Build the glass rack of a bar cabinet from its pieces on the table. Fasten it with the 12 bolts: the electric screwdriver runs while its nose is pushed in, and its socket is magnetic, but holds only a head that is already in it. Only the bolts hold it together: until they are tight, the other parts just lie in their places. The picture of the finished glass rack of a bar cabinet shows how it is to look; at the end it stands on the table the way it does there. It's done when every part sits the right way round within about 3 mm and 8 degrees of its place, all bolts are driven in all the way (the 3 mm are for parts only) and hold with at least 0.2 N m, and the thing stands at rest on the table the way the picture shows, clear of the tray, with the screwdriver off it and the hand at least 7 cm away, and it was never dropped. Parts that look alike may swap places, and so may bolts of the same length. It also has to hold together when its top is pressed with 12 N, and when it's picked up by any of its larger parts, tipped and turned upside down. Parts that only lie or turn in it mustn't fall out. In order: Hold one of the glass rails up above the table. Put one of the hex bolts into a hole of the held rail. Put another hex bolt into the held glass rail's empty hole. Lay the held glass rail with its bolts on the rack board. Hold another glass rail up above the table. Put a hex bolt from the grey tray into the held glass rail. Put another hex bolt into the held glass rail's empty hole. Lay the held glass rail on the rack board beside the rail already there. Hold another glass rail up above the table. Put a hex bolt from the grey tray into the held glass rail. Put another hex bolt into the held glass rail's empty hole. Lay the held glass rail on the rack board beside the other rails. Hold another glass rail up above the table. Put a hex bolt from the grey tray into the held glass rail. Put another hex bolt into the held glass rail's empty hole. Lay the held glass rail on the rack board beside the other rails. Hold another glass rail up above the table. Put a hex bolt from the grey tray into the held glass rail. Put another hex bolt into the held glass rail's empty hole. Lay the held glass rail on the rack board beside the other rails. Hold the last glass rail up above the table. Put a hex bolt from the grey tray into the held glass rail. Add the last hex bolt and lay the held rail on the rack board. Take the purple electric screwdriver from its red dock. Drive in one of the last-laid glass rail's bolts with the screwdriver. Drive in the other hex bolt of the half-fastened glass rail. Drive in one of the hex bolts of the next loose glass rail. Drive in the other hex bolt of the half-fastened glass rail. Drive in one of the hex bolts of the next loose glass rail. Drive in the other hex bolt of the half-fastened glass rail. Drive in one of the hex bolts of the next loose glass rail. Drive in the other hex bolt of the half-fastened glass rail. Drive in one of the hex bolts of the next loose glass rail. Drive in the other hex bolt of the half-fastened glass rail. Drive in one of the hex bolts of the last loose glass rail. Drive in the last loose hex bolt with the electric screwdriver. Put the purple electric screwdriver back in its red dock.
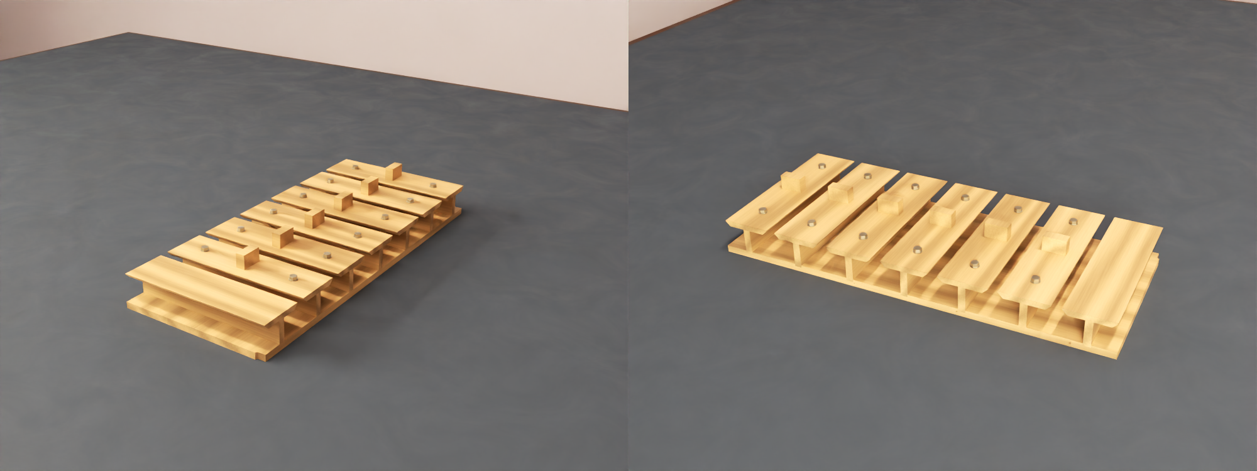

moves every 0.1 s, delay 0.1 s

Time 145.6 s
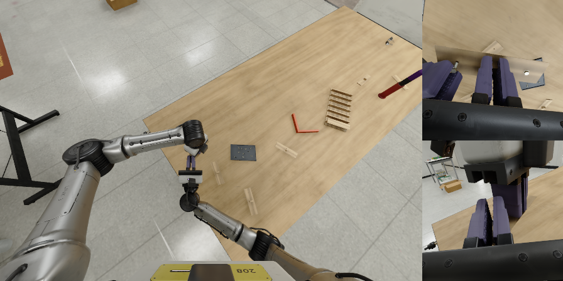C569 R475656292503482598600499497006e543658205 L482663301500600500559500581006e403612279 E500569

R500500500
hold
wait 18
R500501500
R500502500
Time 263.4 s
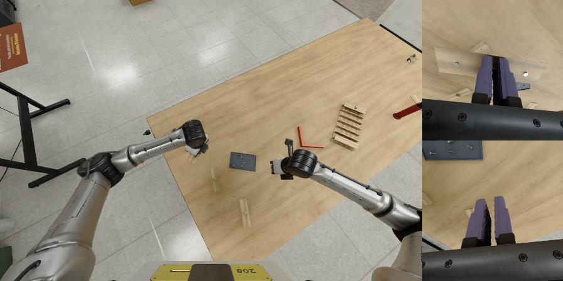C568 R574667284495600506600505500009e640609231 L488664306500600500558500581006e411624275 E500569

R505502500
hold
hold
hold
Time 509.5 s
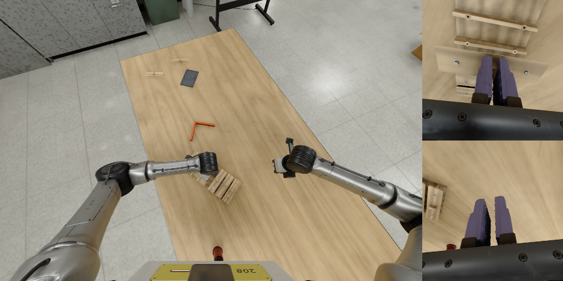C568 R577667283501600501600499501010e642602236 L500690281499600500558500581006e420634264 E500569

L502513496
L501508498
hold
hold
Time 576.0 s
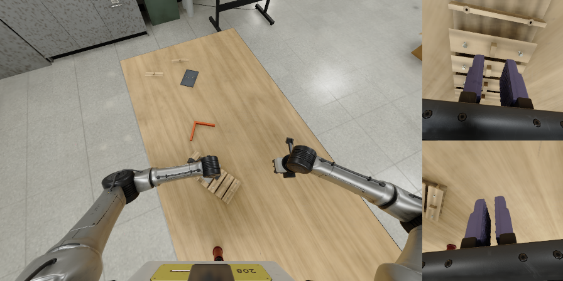C568 R577667283501600501600499501010e642602236 L501694280500600501558500581023e422639259 E500569

L500520499
L500516499500499500500
L500512500
L501508501
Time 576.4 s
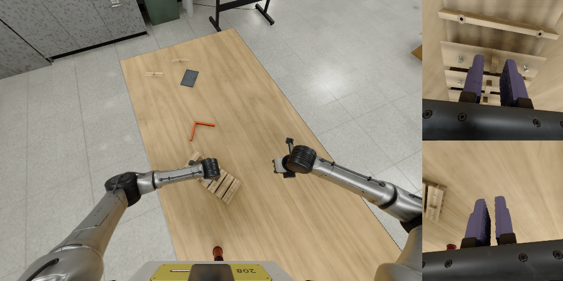C568 R577667283501600501600499501010e642602236 L501701280500600501558500582023e423640257 E500569

L501506501
hold
hold
L499500500501500500476
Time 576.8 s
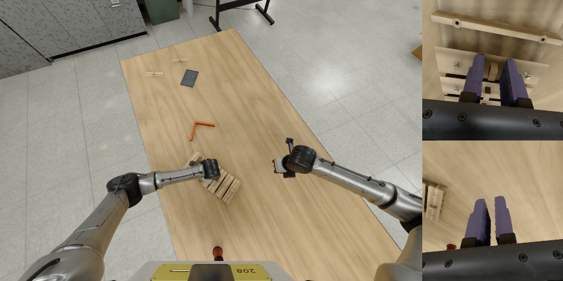C568 R577667283501600501600499501010e642602236 L501704280500600501557500582023e424641257 E500569

hold
L500500500
hold
hold
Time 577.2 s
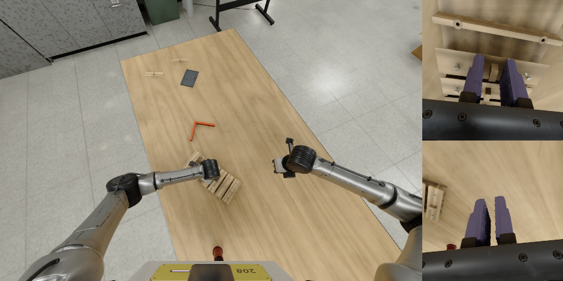C568 R577667283501600501600499501010e642602236 L501704280500600502557499582018e424641257 E500569

hold
hold
hold
hold
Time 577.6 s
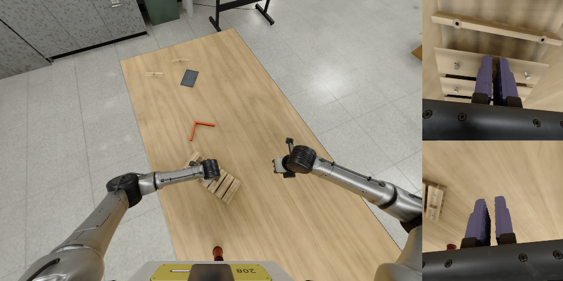C568 R577667283501600501600499501010e642602236 L501704280500600502557499582006e424641257 E500569

hold
hold
hold
hold
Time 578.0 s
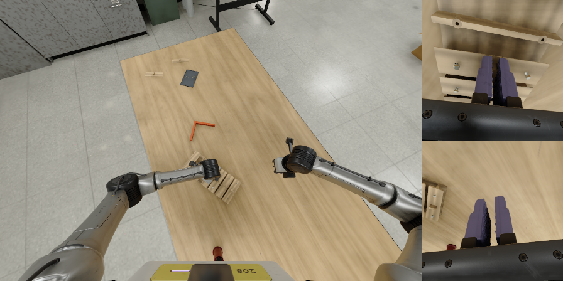C568 R577667283501600501600499501010e642602236 L501704280500600502557499582006e424641257 E500569

hold
hold
hold
hold
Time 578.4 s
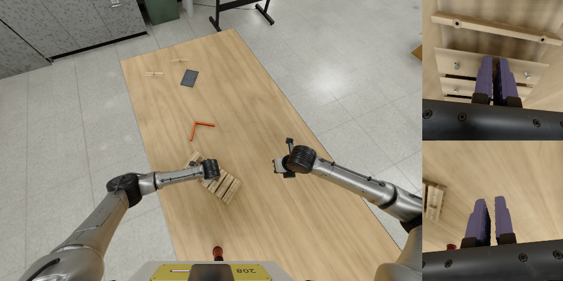C568 R577667283501600501600499501010e642602236 L501704280500600502557499582006e424641257 E500569

hold
hold
hold
hold
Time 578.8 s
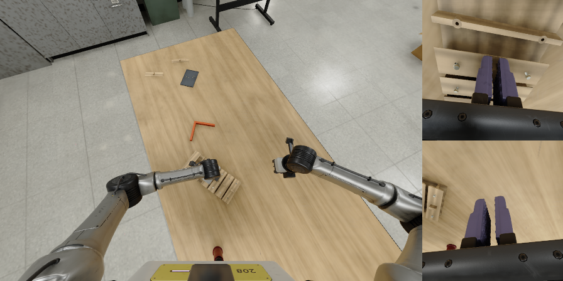C568 R577667283501600501600499501010e642602236 L501704280500600502557499582006e424641257 E500569

hold
hold
hold
hold
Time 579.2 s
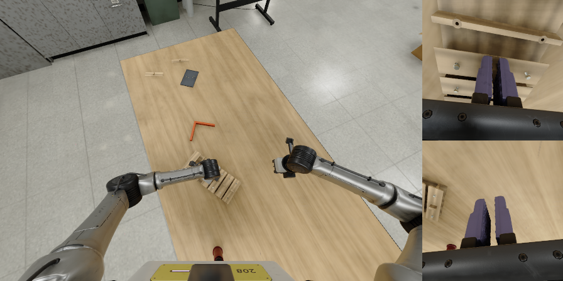C568 R577667283501600501600499501010e642602236 L501704280500600502557499582006e424641257 E500569

hold
hold
hold
hold
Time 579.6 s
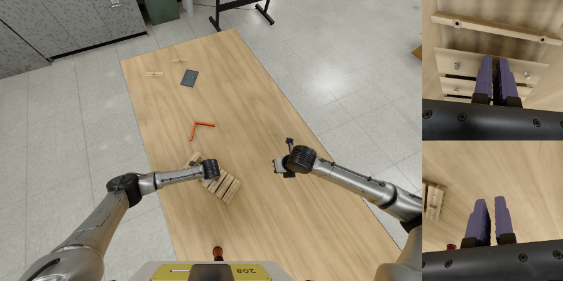C568 R577667283501600501600499501010e642602236 L501704280500600502557499582006e424641257 E500569

hold
hold
hold
hold
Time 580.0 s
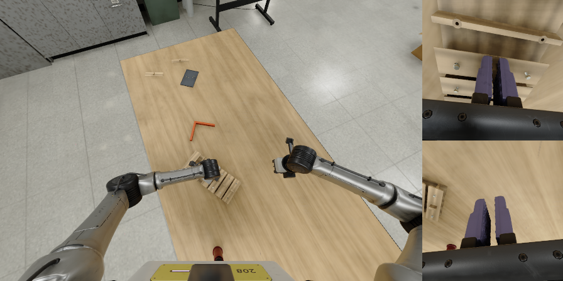C568 R577667283501600501600499501010e642602236 L501704280500600502557499582006e424641257 E500569

hold
hold
hold
hold
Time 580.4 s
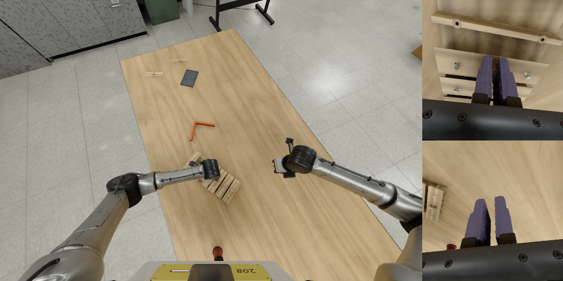C568 R577667283501600501600499501010e642602236 L501704280500600502557499582006e424641257 E500569

hold
hold
hold
hold
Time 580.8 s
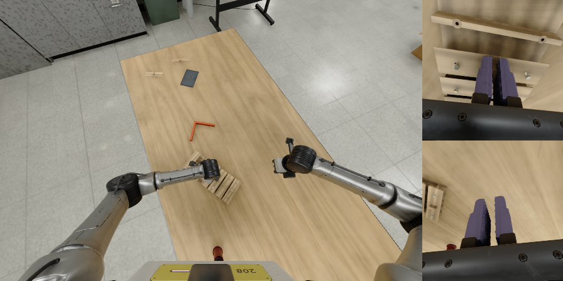C568 R577667283501600501600499501010e642602236 L501704280500600502557499582006e424641257 E500569

hold
hold
hold
hold
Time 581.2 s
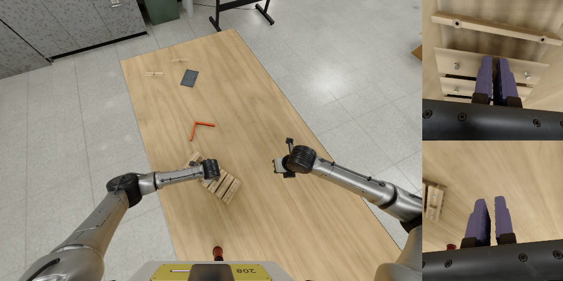C568 R577667283501600501600499501010e642602236 L501704280500600502557499582006e424641257 E500569

hold
hold
hold
hold
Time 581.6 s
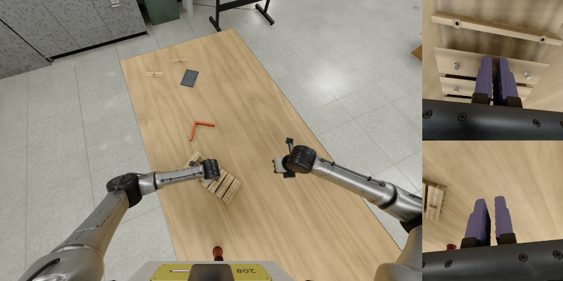C568 R577667283501600501600499501010e642602236 L501704280500600502557499582006e424641257 E500569

hold
hold
hold
L500499500
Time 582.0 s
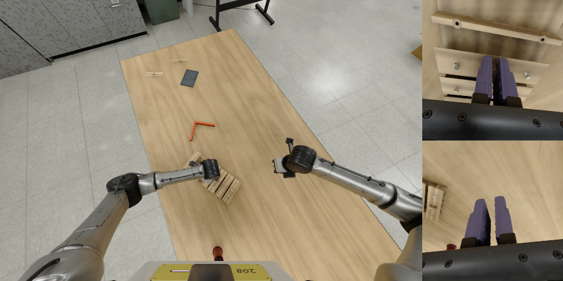C568 R577667283501600501600499501010e642602236 L501704280500600502557499582006e424641257 E500569

L500498500
L500494500
L500489500
L500485501
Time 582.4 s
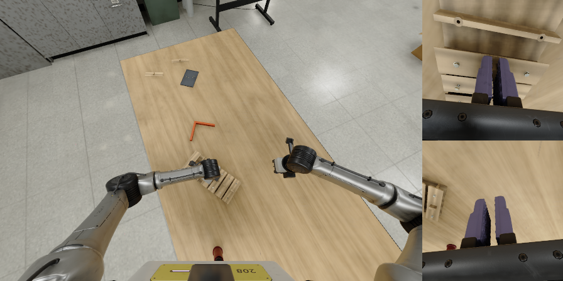C568 R577667283501600501600499501010e642602236 L501701280500600502557499582006e424641257 E500569

L500484501
L500487501
L501492500
L501496500
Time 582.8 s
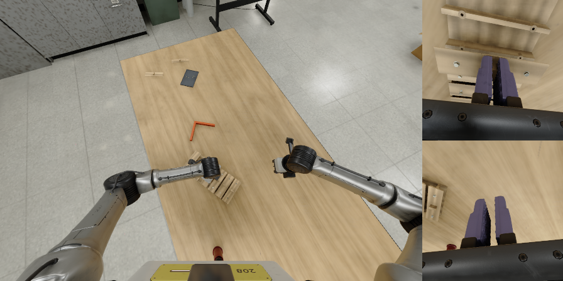C568 R577667283501600501600499501010e642602236 L501696281500600502557499582006e423639258 E500569

hold
hold
hold
hold
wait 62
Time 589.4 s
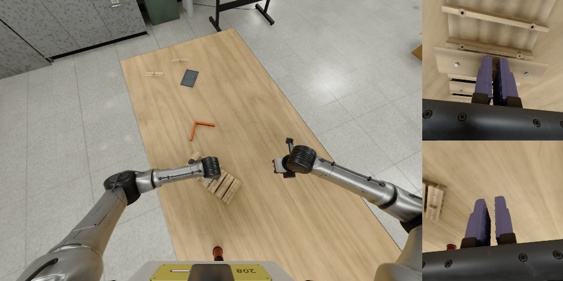C568 R577667283501600501600499501010e642602236 L502696281500600502557499582006e423639259 E500569

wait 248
L500501500
L500506500
L500511499500501501500
L500513499
L500512500
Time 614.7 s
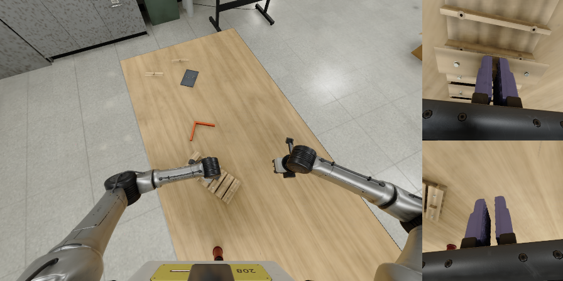C568 R577667283501600501600499501010e642602236 L502699280499600501558499581006e424640258 E500569

L500509500
L500505500
L500502500
hold
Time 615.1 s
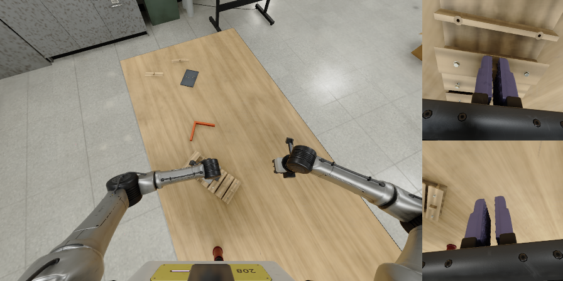C568 R577667283501600501600499501010e642602236 L501702280499600502558499581006e424641257 E500569

hold
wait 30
L500500500499500500500
L500500500498500500500
hold
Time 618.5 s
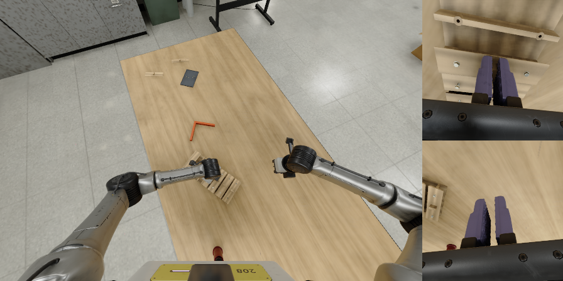C568 R577667283501600501600499501010e642602236 L501702280499600500558500581006e424641258 E500569

hold
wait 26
L500501500
L500502500
L500502500
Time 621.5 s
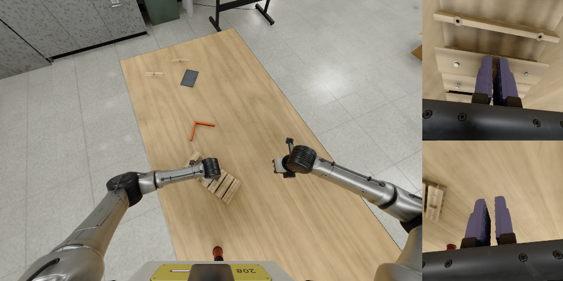C568 R577667283501600501600499501010e642602236 L501702280499600500558501581006e425641258 E500569

L500502500
L500502500
L500502500
L500502500
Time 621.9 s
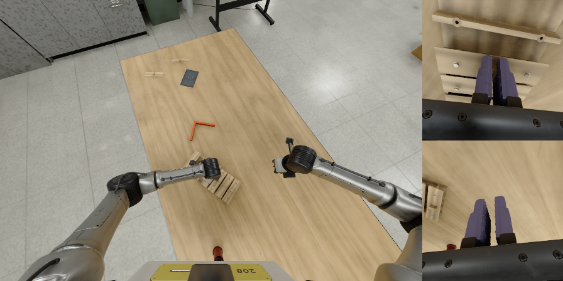C568 R577667283501600501600499501010e642602236 L501703280499600500558501581006e425641257 E500569

L500502500500500500515
L500501500500500500507
hold
hold
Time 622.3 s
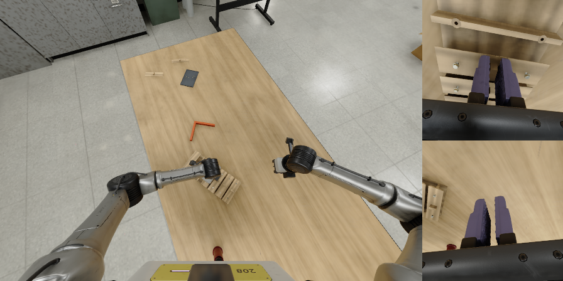C568 R577667283501600501600499501010e642602236 L501704280499600500558501581021e425641257 E500569

hold
hold
hold
hold
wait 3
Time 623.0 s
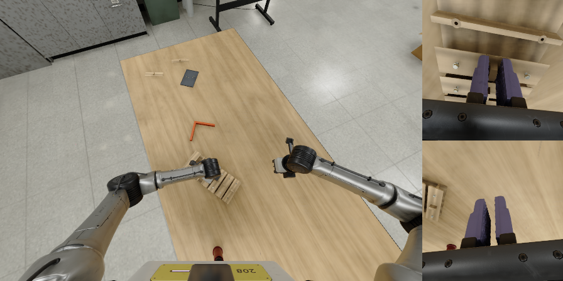C568 R577667283501600501600499501010e642602236 L501704280499600500558501581013e425641257 E500569

hold
hold
hold
Le501503496
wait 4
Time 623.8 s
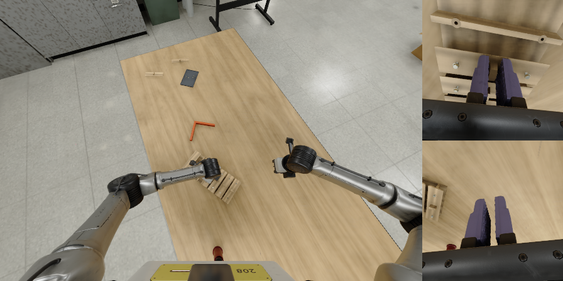C568 R577667283501600501600499501010e642602236 L501704281499600500558501581013e425642256 E500569

hold
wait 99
L500497500
L500491500
L499480500
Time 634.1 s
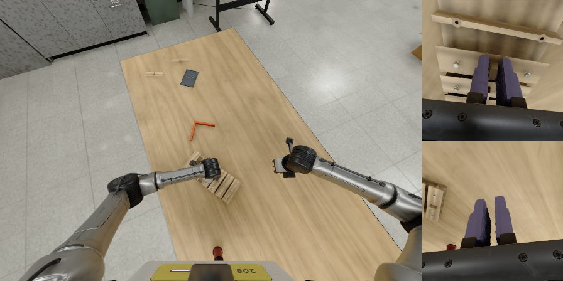C568 R577667283501600501600499501010e642602236 L501702280499600500558501581013e425641257 E500569

L500467500
L500462500500500500520
L501467500
L501478500
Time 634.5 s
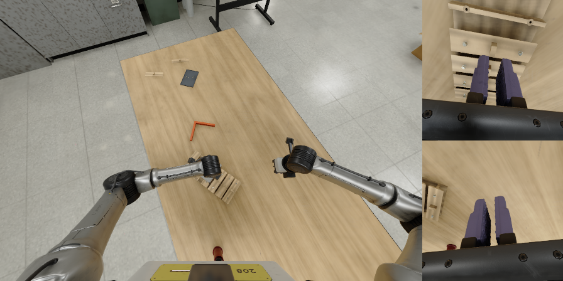C568 R577667283501600501600499501010e642602236 L501688280499600500558500581019e422639260 E500569

hold
hold
hold
L500500500
hold
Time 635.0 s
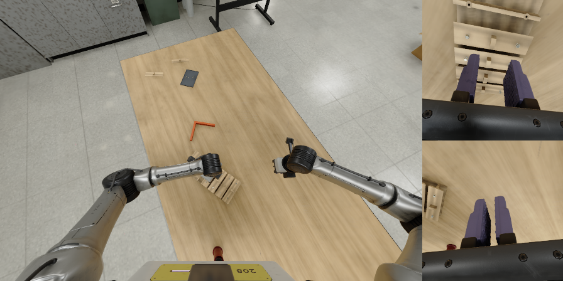C568 R577667283501600501600499501010e642602236 L502686280499600500558501581033e422638260 E500569

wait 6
B503501500
B508503500
B515507500
B521510500
B528512500
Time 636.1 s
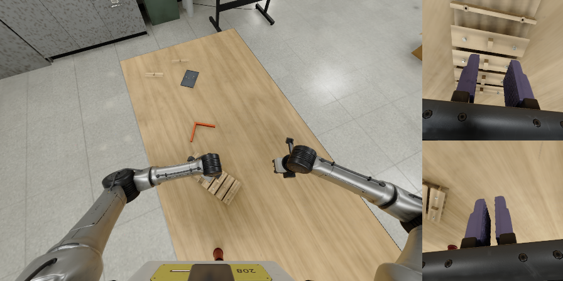C568 R576667284501600501600499501010e641602238 L501686281499600500558501581033e422638262 E500569

B534515499
B540518499
B546520499
B551522500
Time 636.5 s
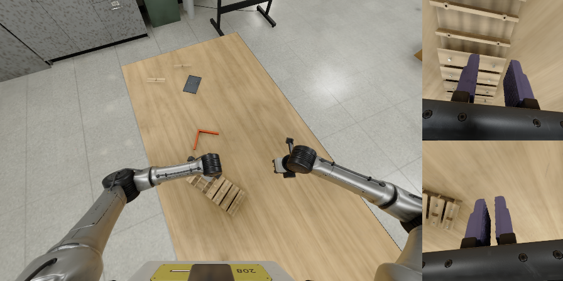C569 R574669286501600501600499500010e637604241 L499688285499600500559501580033e418640269 E500569

B555524500
B558525500
B561527499
B564529499
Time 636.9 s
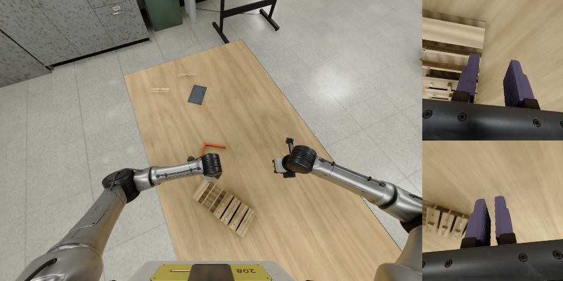C569 R574665287501600501600499500010e637600243 L499684285499600500559501581033e418636270 E500569

B567529499
B568529499
B568530499
B568531499
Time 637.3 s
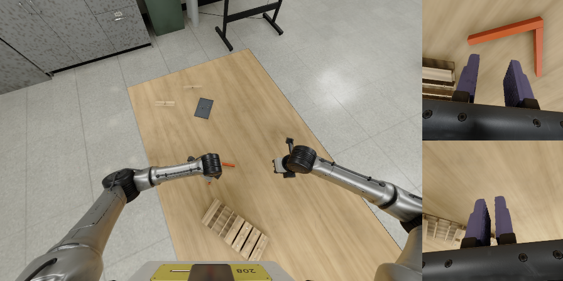C569 R578668286501600501600499500010e643603238 L503687284499600500559501581033e424639265 E500569

B567530500
B565529500
B563528499
B561527499
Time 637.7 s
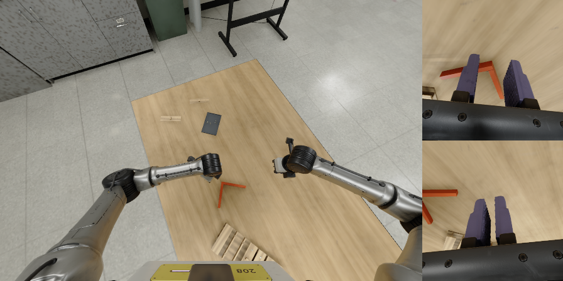C569 R573673284501600501600499500010e636608239 L498692282499600500559501580033e417644267 E500569

B557525499
B553524500
B548522500
B544519500
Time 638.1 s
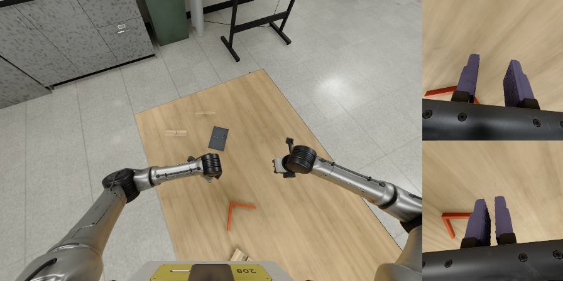C569 R568669287501600501600499500010e631604242 L493688286499600500559501581033e412640269 E500569

B538517499
B532515499
B526511500
B519508500
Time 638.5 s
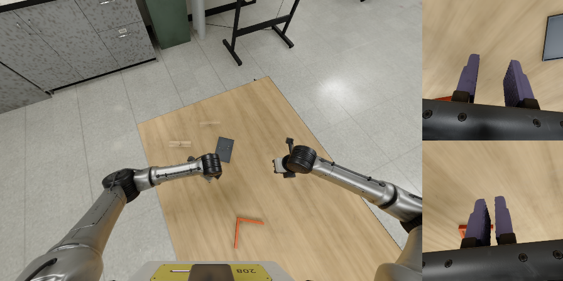C568 R573668287501600501600499500010e637603241 L497687286499600500559501581033e418639268 E500569

B512506500
B506503500
hold
hold
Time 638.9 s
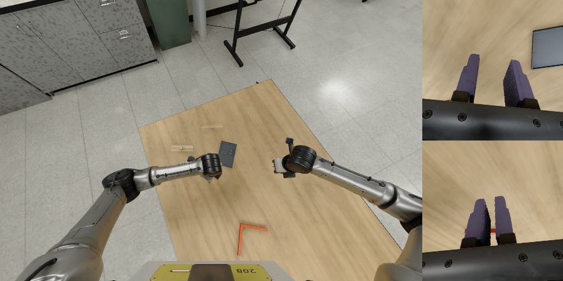C568 R577669282501600501600499500010e642604235 L502687281499600500560501580033e423640262 E500569

hold
hold
hold
hold
